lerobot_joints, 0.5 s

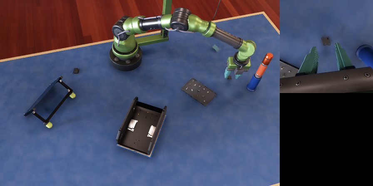R joints -44 55 25 65 -35 77 61, 273 467 46, -14 3 -99, 31 95 -1, 42. Camera 962 -178 1086, -55 15 -82, 26 97 0
{"j1.pos": -43.6, "j2.pos": 54.9, "j3.pos": 24.6, "j4.pos": 65.2, "j5.pos": -35.3, "j6.pos": 77.3, "j7.pos": 60.8, "grip.pos": 44}

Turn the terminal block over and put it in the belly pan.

{"j1.pos": -63.4, "j2.pos": 52.6, "j3.pos": 16.4, "j4.pos": 73.8, "j5.pos": -72.1, "j6.pos": 78.7, "j7.pos": 94.7, "grip.pos": 40}
